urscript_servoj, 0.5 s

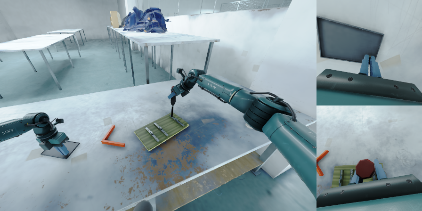R joints 81 23 -77 46 -89 54 -22, 730 -155 946, 50 40 -77, 63 -78 0, 30. L joints 79 54 -102 64 -80 69 -7, 517 419 781, -3 -10 -99, -25 -96 11, 6. Torso joints 366. Base. Camera 117 -9 1311, 82 -8 -57, -10 -99 0
servoj([1.4222, 0.4011, -1.3397, 0.7983, -1.5468, 0.9396, -0.3780]) # right
rq_move(187) # right
servoj([1.3768, 0.9402, -1.7842, 1.1140, -1.4030, 1.2017, -0.1206]) # left
rq_move(241) # left
set_torso([0.366])
set_base([0.000, 0.000, 0.0000])

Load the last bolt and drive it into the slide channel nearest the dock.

servoj([1.4202, 0.4022, -1.3421, 0.8045, -1.5502, 0.9343, -0.3729]) # right
rq_move(253) # right
servoj([1.3689, 0.9322, -1.7831, 1.0991, -1.4005, 1.1965, -0.1281]) # left
rq_move(227) # left
set_base([0.000, 0.000, -0.0003])
